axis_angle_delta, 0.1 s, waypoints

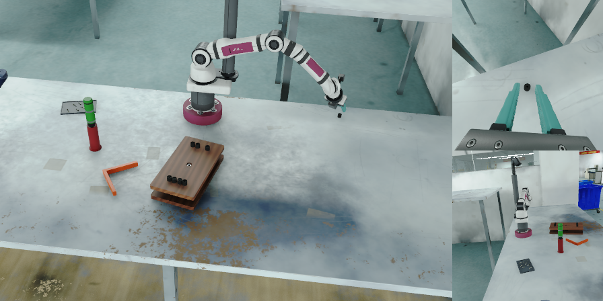R -63 591 57, -58 32 -75, 48 88 0, 30. Camera 1758 244 1191, -79 -6 -62, -11 99 4

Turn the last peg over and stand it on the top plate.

position: 0.0 0.0 -0.4; rotation: 0.50 0.86 0.00 3.2
